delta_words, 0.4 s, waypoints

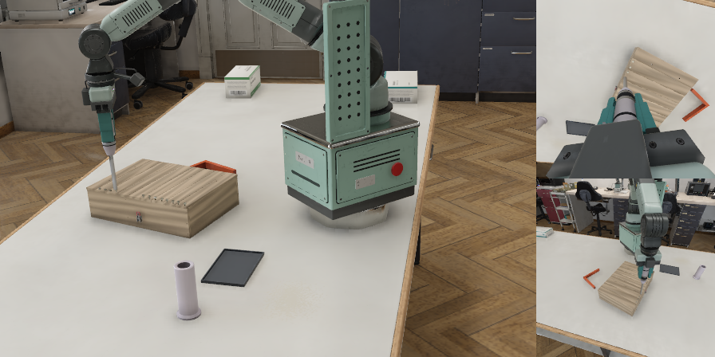R -410 537 1694, 0 100 1, -10 -1 99, 32. Camera 772, -2 37 93, 100 5 0

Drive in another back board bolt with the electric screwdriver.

R down 10 tipaway 0 close 32
